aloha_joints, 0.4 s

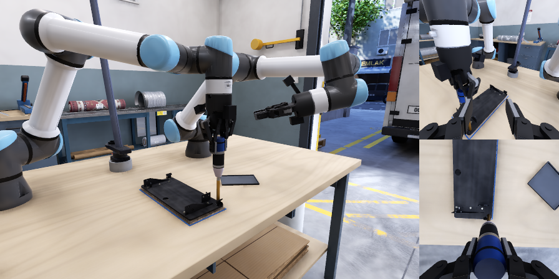R joints 33 31 71 102 89 31, 571 77 209, -1 1 -100, -4 100 1, 35. L joints -6 46 45 18 58 9, 619 218 293, -75 -62 -24, -64 77 0, 50. Camera 1067 -408 379, -72 66 -22, 67 74 0
[-0.112, 0.811, 0.786, 0.316, 1.007, 0.158, 0.59, 0.575, 0.533, 1.243, 1.774, 1.549, 0.538, 0.41]

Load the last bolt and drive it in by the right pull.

[-0.112, 0.811, 0.786, 0.316, 1.007, 0.157, 0.59, 0.575, 0.534, 1.247, 1.779, 1.549, 0.538, 0.30]
